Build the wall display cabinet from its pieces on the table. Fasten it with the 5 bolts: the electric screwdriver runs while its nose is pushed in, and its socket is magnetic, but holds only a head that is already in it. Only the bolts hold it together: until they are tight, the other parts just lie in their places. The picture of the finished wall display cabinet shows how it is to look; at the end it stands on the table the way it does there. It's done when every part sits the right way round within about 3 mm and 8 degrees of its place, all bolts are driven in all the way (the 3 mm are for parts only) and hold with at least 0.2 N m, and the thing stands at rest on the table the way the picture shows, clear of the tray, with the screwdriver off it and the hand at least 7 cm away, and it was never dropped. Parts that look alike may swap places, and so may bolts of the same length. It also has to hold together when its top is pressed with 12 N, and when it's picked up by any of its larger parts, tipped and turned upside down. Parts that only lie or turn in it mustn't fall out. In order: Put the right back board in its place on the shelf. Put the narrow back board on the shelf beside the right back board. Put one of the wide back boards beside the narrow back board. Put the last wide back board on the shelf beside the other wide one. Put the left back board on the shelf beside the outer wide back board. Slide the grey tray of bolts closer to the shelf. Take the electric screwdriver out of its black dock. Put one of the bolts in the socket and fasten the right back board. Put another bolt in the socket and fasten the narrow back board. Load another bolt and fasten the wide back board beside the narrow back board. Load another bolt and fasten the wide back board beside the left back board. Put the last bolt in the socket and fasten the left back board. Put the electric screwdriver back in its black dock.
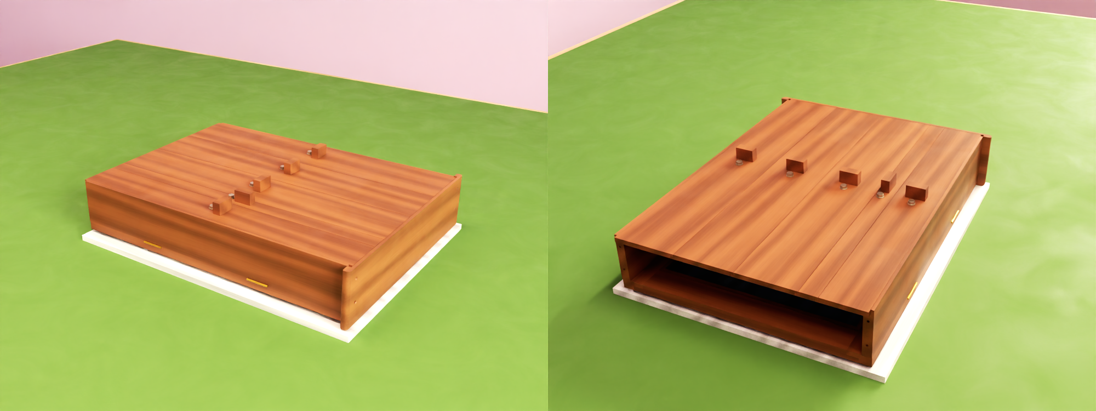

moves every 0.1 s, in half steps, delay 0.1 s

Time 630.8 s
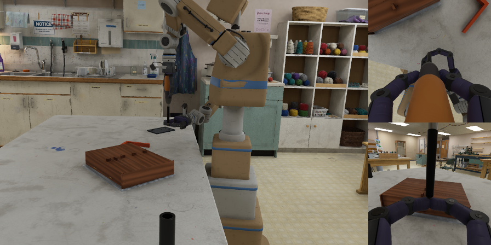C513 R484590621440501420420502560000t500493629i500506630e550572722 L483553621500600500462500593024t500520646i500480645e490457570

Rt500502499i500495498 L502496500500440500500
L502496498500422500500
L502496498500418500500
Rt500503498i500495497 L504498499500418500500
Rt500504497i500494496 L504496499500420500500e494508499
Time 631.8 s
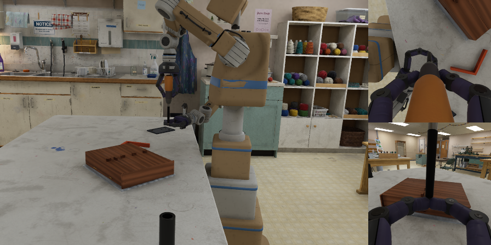C513 R484590621440501420420502560000t500493630i500506630e550572722 L482553620501600499400501492024t500520646i500480645e486462569

L504498499500418500500
L504496499500420500500
L504494499500426500500
Rt500504498i500494496 L502496500500480500500e500498502
Rt500503498i500495497 L502496500500544500500
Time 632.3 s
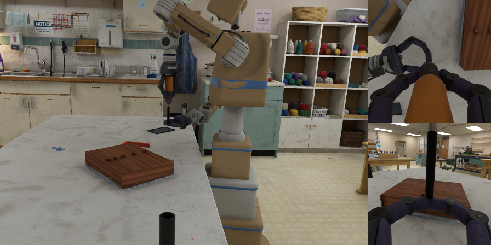C513 R484590621440501420420502560000t500493630i500506630e550572722 L482553619501600499431500428024t500520646i500480645e484464568

L502496500500578500500
Rt500504498i500494496 L502496500500580500500
Rt500505497i500493495 L502496500500554500500
L502496500
L502496500500504500500
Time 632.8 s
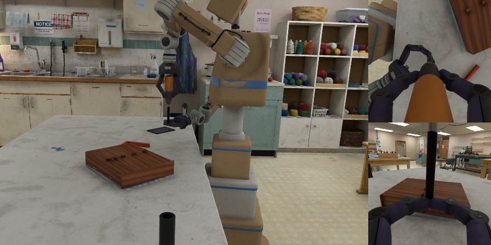C513 R484590621440501420420502560000t500493630i500506630e550572722 L482553620501600499405501468024t500520646i500480645e486462569

hold
L502496500
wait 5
Ri500493496
R502496500t500503498i500494497
R502494500i500495497
Rt500502498i500496497
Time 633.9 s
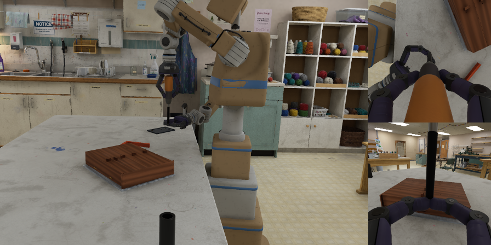C513 R484590621440501420420502560000t500493630i500506630e550572722 L482553620501600499404501472024t500520646i500480645e486462569

Ri500496498
R502498498t500502499i500497498
R502502498
R502506500
R502510500
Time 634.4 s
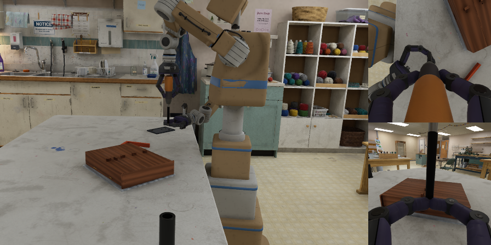C513 R484590621440500420420502560000t500493630i500506630e550572722 L482553620501600499404501472024t500520646i500480645e486462569

R502512500
R502514500t500502499
R502514502
R502514502
R502510500
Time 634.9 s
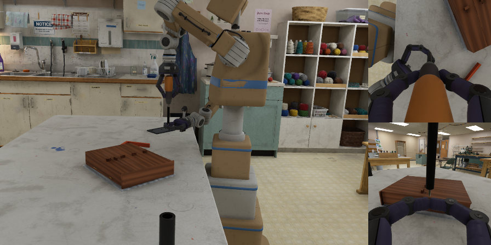C513 R484594621440501420420502560000t500494630i500505630e551572721 L482553620501600499404501472024t500520646i500480645e486462569

hold
hold
R502498500
hold
hold
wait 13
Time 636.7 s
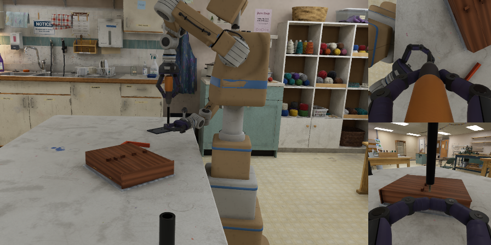C513 R484595621440501420420502560000t500494630i500505630e551572721 L482553620501600499404501472024t500520646i500480645e486462569

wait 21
Li500540477
hold
hold
hold
hold
hold
hold
hold
hold
hold
hold
hold
hold
hold
hold
R502498502
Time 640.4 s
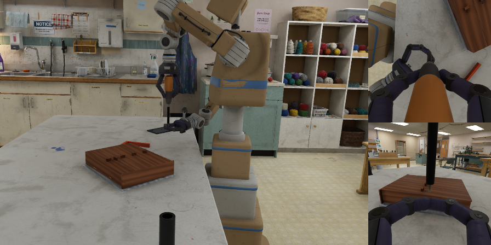C513 R484595621440501420420502560000t500494630i500505630e551572721 L482553620501600499404501472024t500520646i500480645e486462569

R507500509 L502494500
R515500520 L502490500
R525498531503500504500 L502488500
R532496538507500507500 L502488500
R531498542516500512500 L502488498
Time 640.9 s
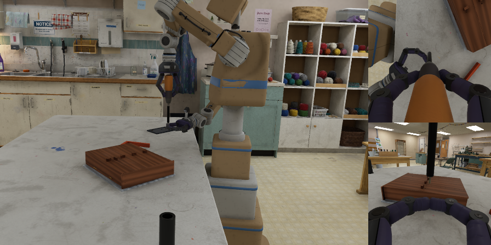C513 R487596626440501420420500560000t500494630i500505630e553571724 L481552620501600499404501472024t500520646i500480645e486462569

R525498543523498519500 L499490494
R512496539532498525500 L492494485
R500496538539496530500e483478545 L484496476500502500500
R494494539544494534500 L474500465500504500500e500500474
R492494540544494534500i500498499 L463504455500504500500
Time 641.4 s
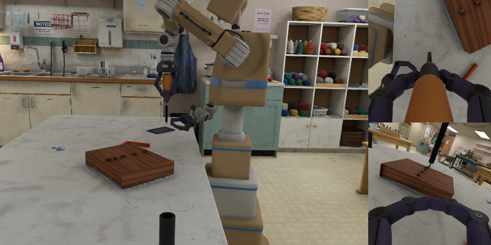C513 R490595638441511420422468554000t500494630i500505630e555567737 L479551617501600499404501473024t500520646i500480645e486462566

R494494539544492534500t500500499i500499499 L457506446500506500500
R494494539544490534500t500498500i500502500 L456508440500506502500
R494494539544488534500t500496501i500504501 L456508436500506502500
R494496539546488533500 L451510433500506500500
R494494539543488532500 L447510433500506500500
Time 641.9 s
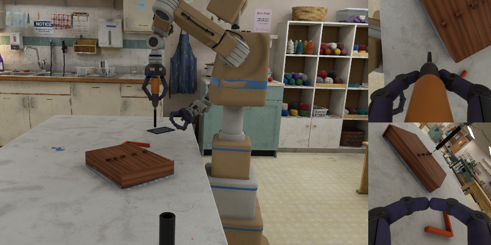C513 R488594649442525423435428525000t500491630i500508630e551559748 L466554602501600499402501478024t500520646i500480645e485464555

R496494539543486532500t500499500 L448510437498506502500e502508471
R496496539543482532500i500501500 L450512437498506502500
R494496539543480532500t500498500i500503500 L450510437498506502500
R494496539543480530500 L450508437500506502500
R494494539543480528500 L450506439500506502500e495522479
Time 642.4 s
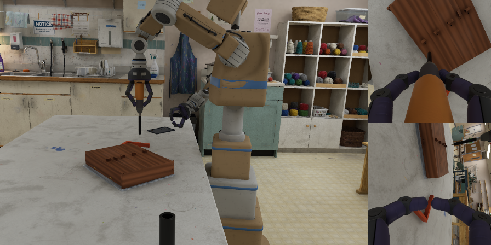C513 R485592660444538427459410484005t500489630i500510631e548550756 L452558586501600499401501484024t500520646i500480645e485467546

R494496539543478530500 L450506439
R494496539543476530500 L450504439498504502500
R492496540541474528500 L448506439498506502500e490526498
R492494538540474526500e481460519 L450508441500506502500
R492492540540472526500 L452510441500506500500
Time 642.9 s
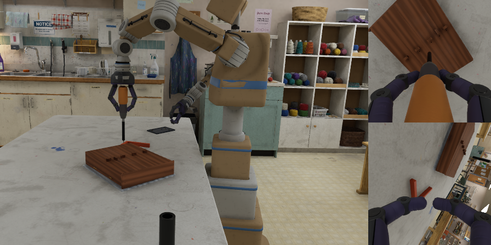C513 R483591669447550432487416448007t500488630i500512631e546541763 L439560571500600499401500489024t500520646i500480645e484473541

R492492542540470526500t500496500i500503500 L457508446498506502500
R492496542540470524500 L467512457498504502500e485530510
R490496542540470524500 L472514466498504502500
R492496540540468522500 L482522476
R492494540540464522500 L490524485e487532506
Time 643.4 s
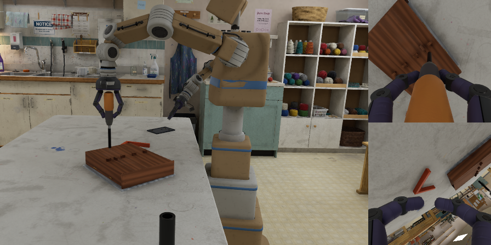C513 R480590681451563440526445421014t500484630i500515631e543531767 L427565557500600499400500494024t500520646i500480645e481479543

R492496540538464521500 L499516492
R492500540538464521500
R494500539537462519500 L502498500
R494496539537462519500
R492496540535460517500
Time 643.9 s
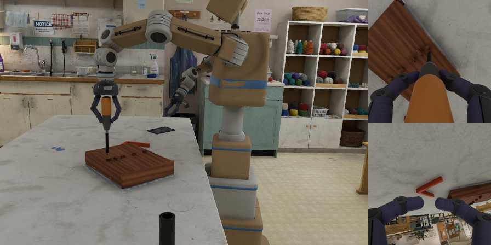C513 R478589691457574448561481423014t500484630i500515631e541524769 L426569556499600499400499494024t500520646i500480645e479483542

R492496538535460515500
R494496537535458515500
R494498539535458515500
R494498539532456513500
R494498539532456513500
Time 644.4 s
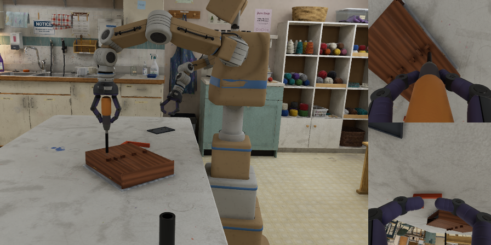C513 R476589700464583458586512451014t500484630i500515631e538519769 L426569556499600499400499494024t500520646i500480645e479483543

R494498537532456511500
R494498539532454509500
R494498537530452510500
R494498537530454508500
R492496540530454508500
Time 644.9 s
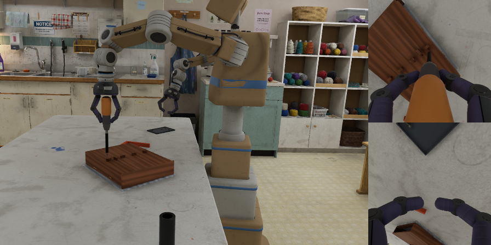C513 R475590711471590468596529497014t500484630i500515631e535516769 L426569556499600499400499494024t500520646i500480645e479483543

R492496538527452506500
R492496538527450504500e472482490
R492496538527450502500
R492494540525450502500
R494494539524450500500
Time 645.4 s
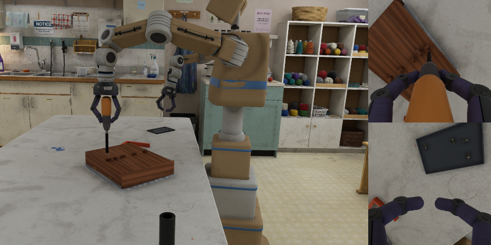C513 R473590720478595478587529541014t500484630i500515631e529512767 L426569556499600499400499494024t500520646i500480645e479484543

R492494538524448500500
R492496538524448498500
R492496538522448497500
R494494537520448497500
R494498537519446495500e471482482
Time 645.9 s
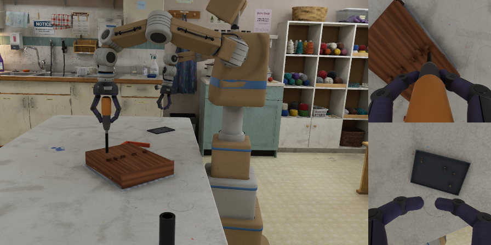C513 R471590733488599491554514583014t500484630i500515631e524509764 L426569556499600499400499494024t500520646i500480645e479483542

R493500535519448495500e468476479 L506494499e497500509
R495498531517458495500
R497494523512470498500
R502500512506484499500
R503498504502496500500
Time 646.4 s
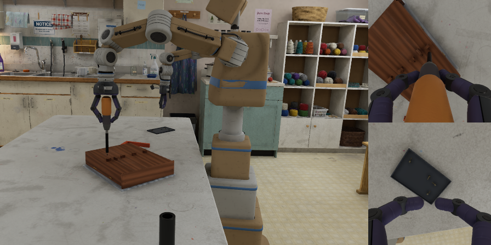C513 R470590741493600501519501598014t500484630i500515631e519504761 L426569556499600499400499494024t500520646i500480645e479483542

hold
L504496499
hold
hold
hold
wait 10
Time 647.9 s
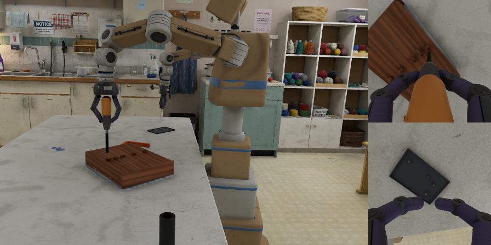C513 R470590742493600501519500598014t500484630i500515631e518504761 L426569556499600499400499494024t500520646i500480645e479483542

hold
hold
hold
hold
hold
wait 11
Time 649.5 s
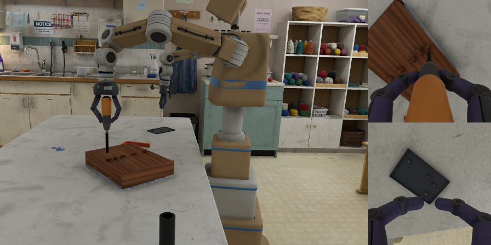C513 R470590742493600501519500598014t500484630i500515631e518504761 L426569556499600499400499494024t500520646i500480645e479483542

hold
hold
hold
hold
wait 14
L504500497
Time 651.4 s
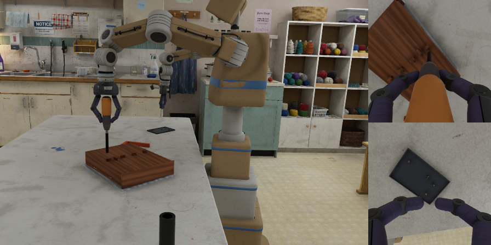C513 R470590742493600501519500598014t500484630i500515631e518504761 L426569556499600499400499494024t500520646i500480645e479483542

L505506493
L505508491
L505506493
L504504497
L504504501
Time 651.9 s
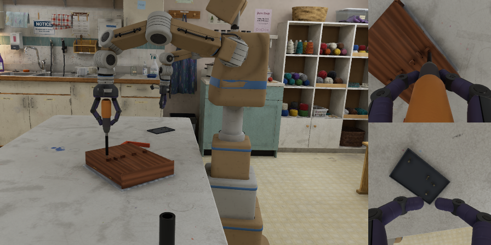C513 R470590741493600501519500598014t500484630i500515631e518504761 L426571555499600499400499494024t500520646i500480645e479484541

L502502502
L502500500
L504498497
hold
hold
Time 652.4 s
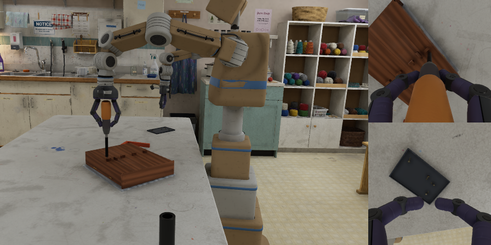C513 R470590742493600501519500598014t500484630i500515631e518504761 L426573555499600499400499494024t500520646i500480645e479485542

hold
hold
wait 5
L506498499
L506500499
L506500499
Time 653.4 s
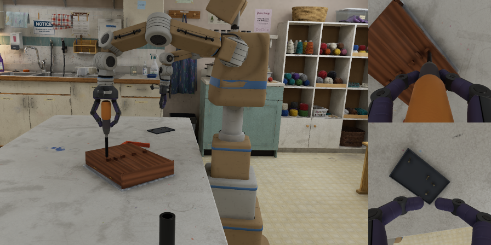C513 R470590742493600501519500598014t500484630i500515631e518504761 L426573555499600499400499494024t500520646i500480645e479485541

L504500499
L504502499
L504502499e493518507
L504504499
L504508499
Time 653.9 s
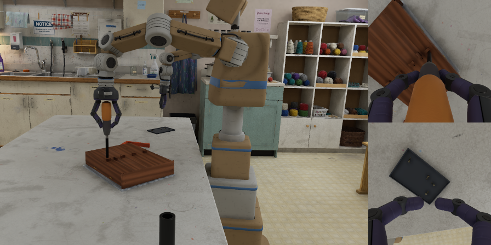C513 R470590742493600501519500598014t500484630i500515631e518504761 L426574555499600499400499494023t500520646i500480645e479487541

L502494500
hold
hold
hold
hold
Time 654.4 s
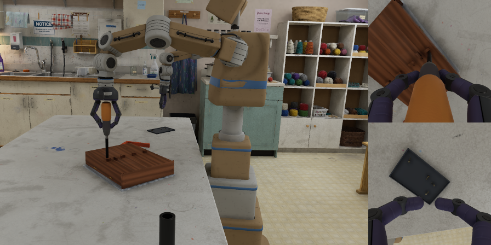C513 R470590741494600501519500598014t500484630i500515631e518504761 L426574555500600499400499494023t500520646i500480645e479487541

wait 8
L504494499
hold
L504494501
hold
L504496499
L504500499
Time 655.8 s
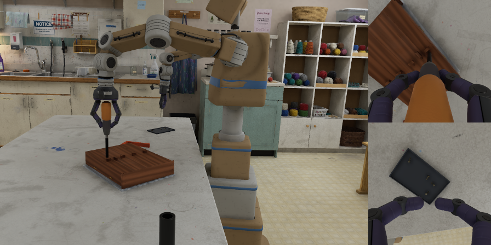C513 R470590742493600501519500598014t500484630i500515631e518504761 L426574555499600499400499494023t500520646i500480645e479487541

L504502499
L504504499
L502496500
L504494499
hold
hold
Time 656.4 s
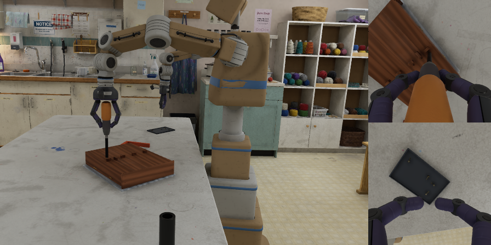C513 R470590742494600501519500598014t500484630i500515631e518504761 L426574555499600499400499494023t500520646i500480645e479487541

hold
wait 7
L506494497
hold
L506492499
hold
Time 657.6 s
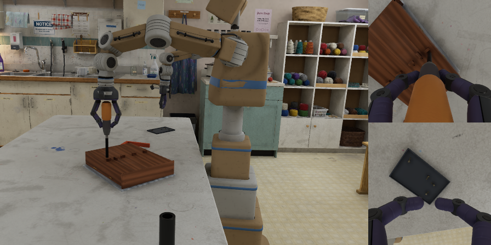C513 R470590741493600501519500598014t500484630i500515631e518504761 L426574555499600499400499494023t500520646i500480645e479487541

hold
L506498499
L506500499
L504502499
L504502499
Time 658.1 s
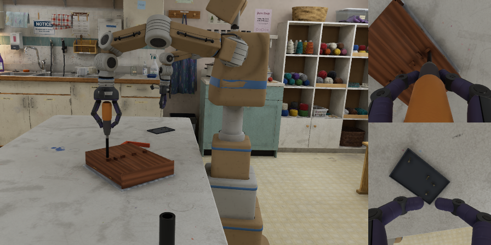C513 R470590742493600501519500598014t500484630i500515631e518504761 L426574555499600499400499494023t500520646i500480645e479487540

L504504499
L502496500
L502494500
hold
hold
